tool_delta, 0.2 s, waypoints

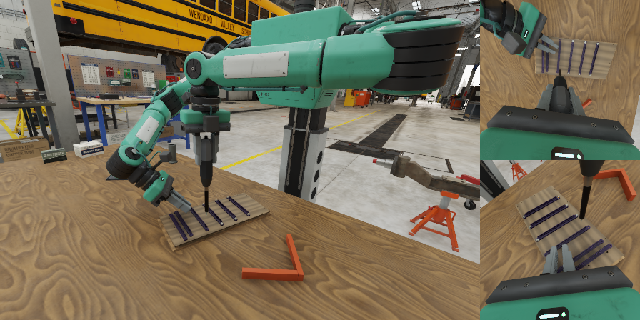R -147 347 559, 72 68 11, 15 0 -99, 11. L -79 180 516, 0 100 0, 88 0 48, 30. Base. Camera 1155, 1 33 94, 100 -4 0

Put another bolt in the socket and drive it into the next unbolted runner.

R486503512499496501503 L477494512500500491490 B500501500
